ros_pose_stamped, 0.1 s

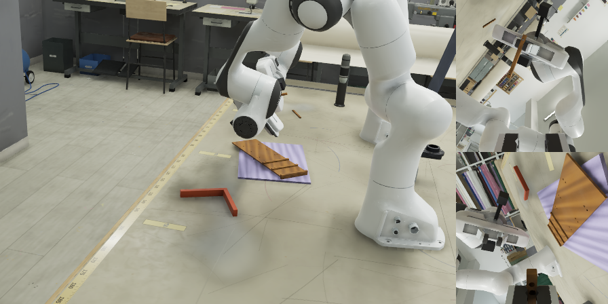R 472 -192 155, -1 95 -30, -36 -28 -89, 7. L 455 11 197, 0 -100 0, 68 0 73, 21. Camera 202 1715 701, 19 -91 -37, -97 -23 7
right_pose: {position: {x: 0.4722, y: -0.1922, z: 0.1549}, orientation: {x: -0.794, y: 0.144, z: 0.110, w: 0.581}}
right_gripper: {position: 0.0065}
left_pose: {position: {x: 0.4555, y: 0.0113, z: 0.1967}, orientation: {x: 0.659, y: 0.259, z: -0.257, w: 0.658}}
left_gripper: {position: 0.0207}

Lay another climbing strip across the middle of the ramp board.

right_pose: {position: {x: 0.4736, y: -0.1415, z: 0.1631}, orientation: {x: -0.740, y: 0.198, z: 0.166, w: 0.621}}
right_gripper: {position: 0.0000}
left_pose: {position: {x: 0.4555, y: 0.0114, z: 0.1968}, orientation: {x: 0.659, y: 0.259, z: -0.257, w: 0.658}}
